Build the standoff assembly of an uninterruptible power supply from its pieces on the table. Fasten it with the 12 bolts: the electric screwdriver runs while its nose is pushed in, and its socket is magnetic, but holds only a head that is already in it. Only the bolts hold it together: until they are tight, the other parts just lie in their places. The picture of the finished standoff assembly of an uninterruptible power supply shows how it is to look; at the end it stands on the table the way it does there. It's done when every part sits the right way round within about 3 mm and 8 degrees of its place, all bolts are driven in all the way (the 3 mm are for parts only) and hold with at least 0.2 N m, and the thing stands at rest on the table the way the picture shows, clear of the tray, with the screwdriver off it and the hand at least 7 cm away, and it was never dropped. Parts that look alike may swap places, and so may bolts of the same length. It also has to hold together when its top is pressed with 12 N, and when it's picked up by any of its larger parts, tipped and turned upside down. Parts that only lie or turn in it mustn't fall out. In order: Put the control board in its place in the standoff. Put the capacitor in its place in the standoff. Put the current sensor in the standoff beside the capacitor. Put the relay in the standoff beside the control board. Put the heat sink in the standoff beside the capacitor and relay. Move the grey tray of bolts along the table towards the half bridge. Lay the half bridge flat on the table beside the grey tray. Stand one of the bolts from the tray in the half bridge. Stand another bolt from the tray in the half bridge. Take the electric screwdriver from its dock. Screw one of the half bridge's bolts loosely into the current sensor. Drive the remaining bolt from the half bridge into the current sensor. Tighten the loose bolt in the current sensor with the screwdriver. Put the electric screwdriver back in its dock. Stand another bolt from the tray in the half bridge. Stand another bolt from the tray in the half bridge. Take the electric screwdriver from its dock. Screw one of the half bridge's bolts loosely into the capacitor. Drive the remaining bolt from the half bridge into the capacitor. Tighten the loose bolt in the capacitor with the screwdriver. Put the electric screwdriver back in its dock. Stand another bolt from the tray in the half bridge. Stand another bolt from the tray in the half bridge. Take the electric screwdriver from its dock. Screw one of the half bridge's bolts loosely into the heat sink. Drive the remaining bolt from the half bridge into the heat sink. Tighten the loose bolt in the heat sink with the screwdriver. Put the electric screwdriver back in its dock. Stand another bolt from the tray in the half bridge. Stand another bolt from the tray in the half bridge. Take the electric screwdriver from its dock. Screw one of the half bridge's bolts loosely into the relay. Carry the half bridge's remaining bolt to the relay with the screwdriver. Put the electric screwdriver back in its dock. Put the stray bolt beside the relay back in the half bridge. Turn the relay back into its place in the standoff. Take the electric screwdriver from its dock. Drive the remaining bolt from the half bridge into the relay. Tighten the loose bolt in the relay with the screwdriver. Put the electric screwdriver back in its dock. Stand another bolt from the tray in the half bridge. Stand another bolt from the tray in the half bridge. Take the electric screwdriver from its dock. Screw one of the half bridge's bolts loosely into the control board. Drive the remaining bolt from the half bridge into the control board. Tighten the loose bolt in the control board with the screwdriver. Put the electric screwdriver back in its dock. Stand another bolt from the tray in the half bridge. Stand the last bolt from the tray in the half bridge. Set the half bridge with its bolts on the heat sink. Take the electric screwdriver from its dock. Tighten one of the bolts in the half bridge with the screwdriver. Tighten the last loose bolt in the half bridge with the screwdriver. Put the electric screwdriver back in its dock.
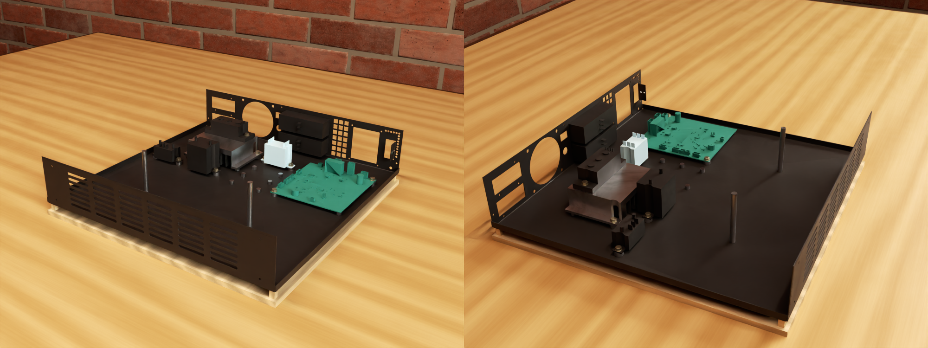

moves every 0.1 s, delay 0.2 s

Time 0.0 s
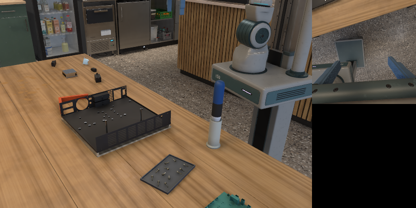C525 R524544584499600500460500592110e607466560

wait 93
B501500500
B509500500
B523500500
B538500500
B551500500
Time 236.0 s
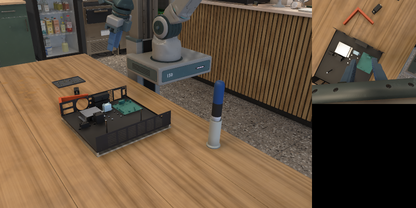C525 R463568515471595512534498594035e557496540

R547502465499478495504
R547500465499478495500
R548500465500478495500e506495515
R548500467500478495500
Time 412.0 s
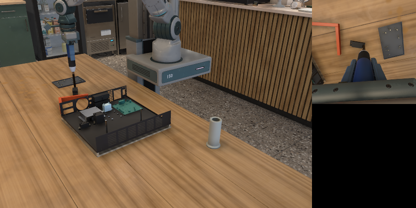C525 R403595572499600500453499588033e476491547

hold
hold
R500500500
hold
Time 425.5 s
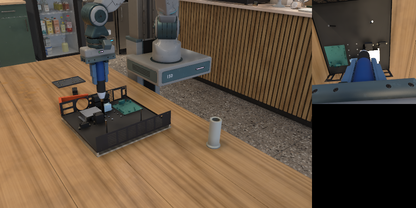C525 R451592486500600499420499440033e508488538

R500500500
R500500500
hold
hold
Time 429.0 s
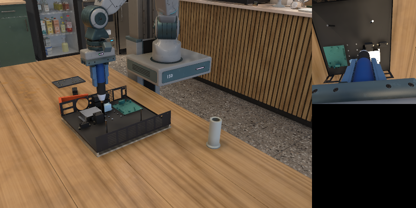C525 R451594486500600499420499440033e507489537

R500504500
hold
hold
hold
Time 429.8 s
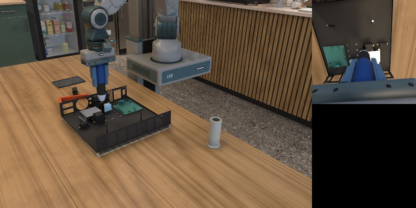C525 R451594486500600499420499440033e507489537

hold
hold
hold
hold
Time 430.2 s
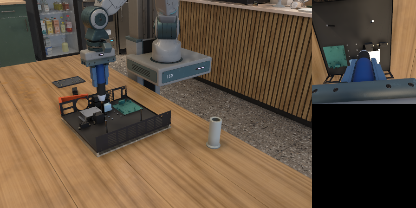C525 R451594486500600499420499440033e507489536

hold
hold
hold
hold
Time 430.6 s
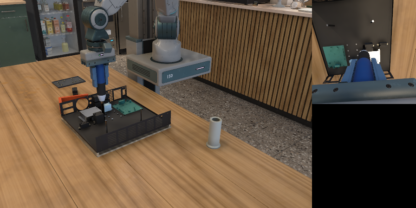C525 R451594486500600499420499440033e507489536

hold
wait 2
R500502500
R500499500
R500493499
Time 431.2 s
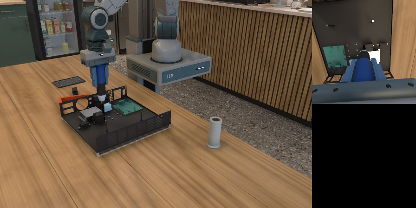C525 R451594486500600499420499440033e507489536

R500484499
R499474499
R499468500
R498468499
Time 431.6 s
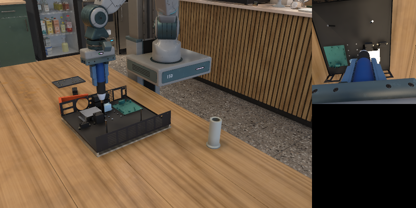C525 R451592486500600499420500440033e507488537

R495470496
R490475492
R483487486e493509487
R479500483
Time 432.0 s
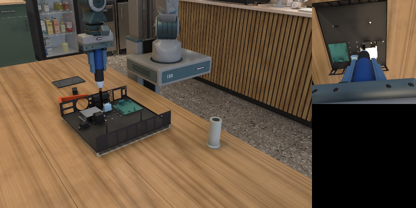C525 R450579485500600499420499440033e508485542

R485512488
R494518496
R500516501
R501511501
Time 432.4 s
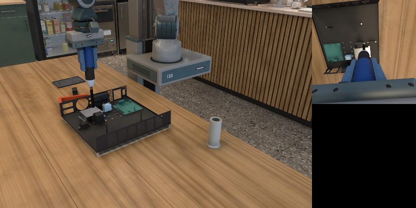C525 R443577480500600499420500440033e504489536

R500505500
hold
R500499500
hold
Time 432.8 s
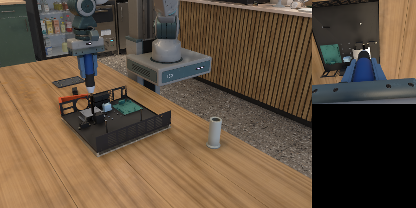C525 R443583480500600499420499441033e504491535

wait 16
R500500500
R500502500
R500506500
R500511501
R500513501
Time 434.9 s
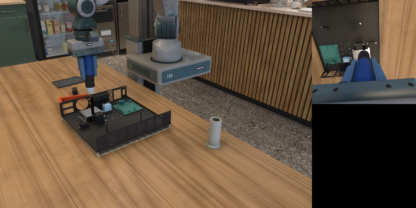C525 R443584480500600499420499440033e504491534

R500512501
R501509501
R501507501
R501505501
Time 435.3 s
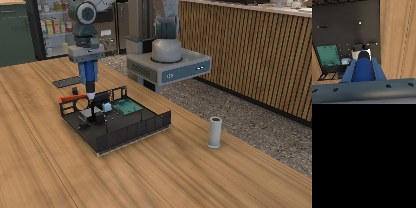C525 R443590480500600499420499440033e503492533

R500503501
R500502501
R500503500
R500504500
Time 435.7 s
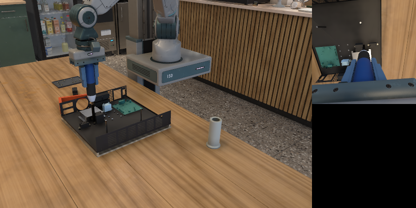C525 R443592480500600499420499440033e503493532

R500506500
R500506501
hold
hold
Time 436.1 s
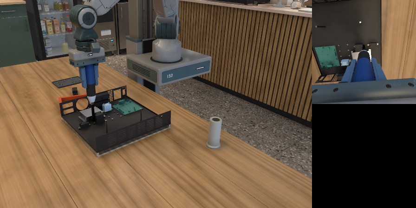C525 R443593480500600499420499440033e503493532

R501503500
R501504500
hold
hold
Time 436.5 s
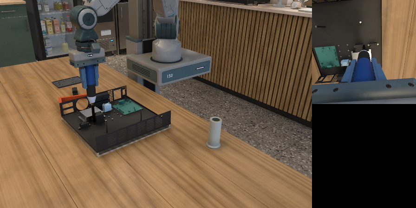C525 R443593480500600499420499440033e502493532

hold
hold
hold
R500504500
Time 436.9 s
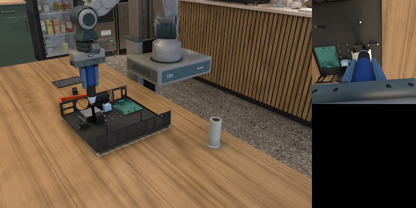C525 R443593480500600499420499440033e502493532

hold
hold
hold
R501504500
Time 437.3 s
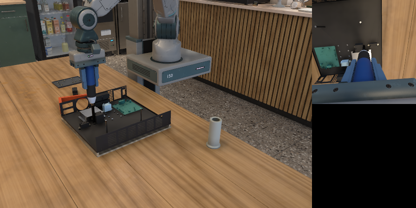C525 R443594480500600499420499440033e502494532

hold
R500504500
hold
hold
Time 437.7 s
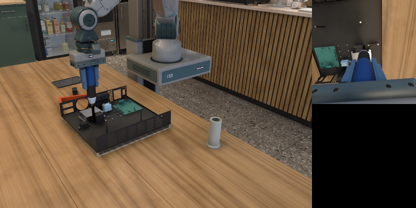C525 R443594480500600499420499440033e502494532

hold
R500504500
hold
hold
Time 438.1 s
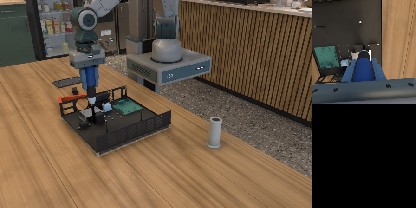C525 R443594480500600499420499440033e502494531

hold
hold
hold
R501503500
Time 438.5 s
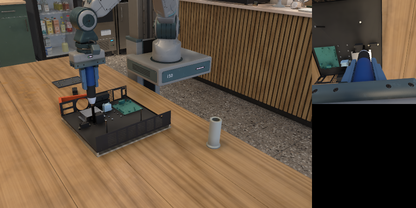C525 R443594480500600499420499440033e502494531

hold
hold
hold
hold
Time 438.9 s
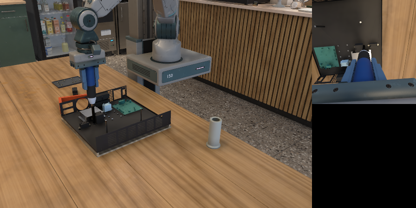C525 R443594480500600499420499440033e502494531

hold
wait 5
R500499501
R500494501
R500485501
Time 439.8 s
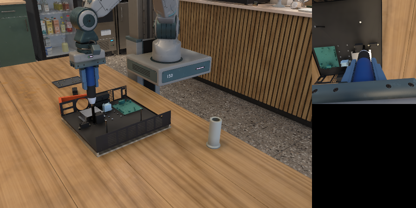C525 R443594480500600499420499440033e502494531

R500474500
R501468500
R503469499
R509471497e510492508
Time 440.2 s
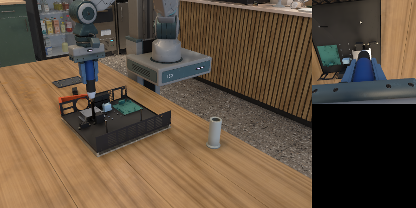C525 R443587480500600499420499441033e503492534

R517472495
R529475492
R539478490
R548483488
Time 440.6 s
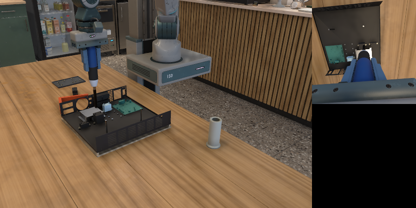C525 R448576479500600499420499440033e507488537

R553487486
R554492484
R554494484
R555497485
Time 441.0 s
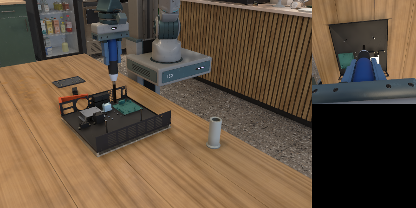C525 R467569474500600499420499441033e515484542

R556498485
R556498485e524503500
R556498484
R556499484
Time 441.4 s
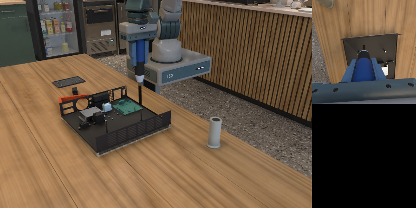C525 R490569467500600499420499441033e524483544

R555499485
R555499485
R556499485
R556499485
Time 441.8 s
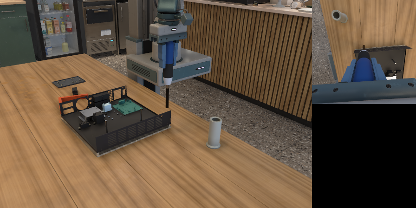C525 R513568461500600499420499441033e533485544

R555497485
R554496485
R551496485
R538502489
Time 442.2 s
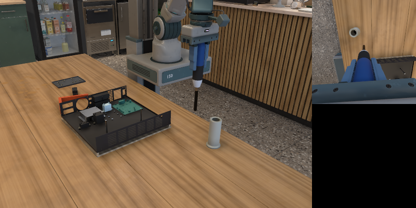C525 R535568455500600499420500441033e542489541

R522507494
R508506498
hold
hold
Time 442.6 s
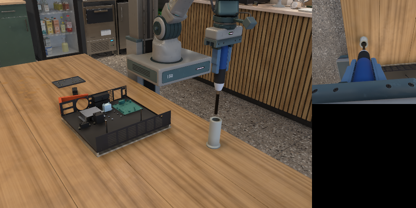C525 R549569451500600499420500440033e548494538

hold
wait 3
R500501500
R499504500
R499510501
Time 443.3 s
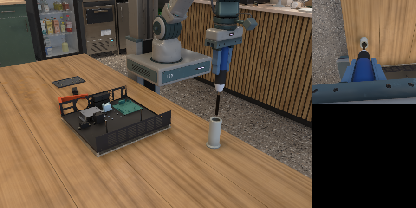C525 R549570451500600499420500440033e548494538

R498518502e506504498
R499526502
R500532500
R500533499
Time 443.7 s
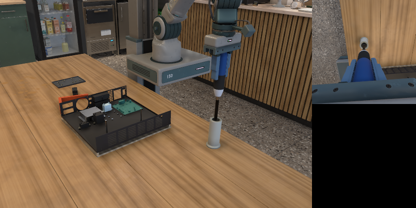C525 R549575451500600499420500441033e549495537

R500531499
R501526500
R501520501
R500514500
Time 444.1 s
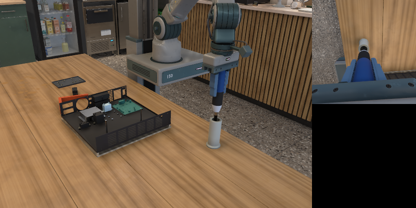C525 R549589451500600499420500440033e551499534

R499510500
R500508500
R500507501
R500506501
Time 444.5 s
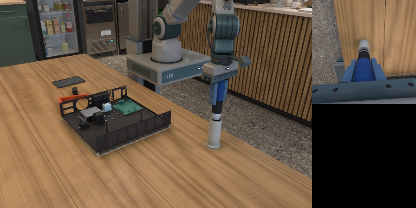C525 R549595451500600499420500440033e552501532

R500504501
R500502501
hold
hold
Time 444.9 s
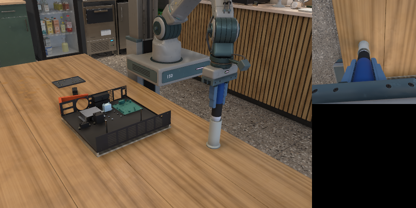C525 R549597451500600498420499441033e552502532

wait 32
R500502502501500500515
hold
R500502501
hold
R500501500
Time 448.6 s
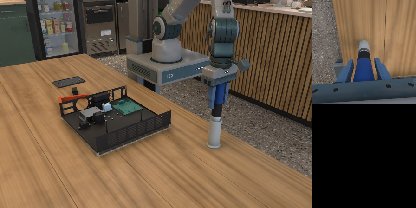C525 R549597451500600498420499441048e552502532

R499497500
R499491500
R499482500
R500476500
R500471500
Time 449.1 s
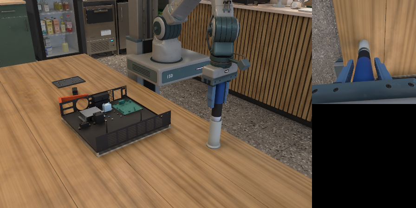C525 R549596451500600499420500441048e551502532

R500469500
R499469500
R499470501
R498472502500501500500e499493507
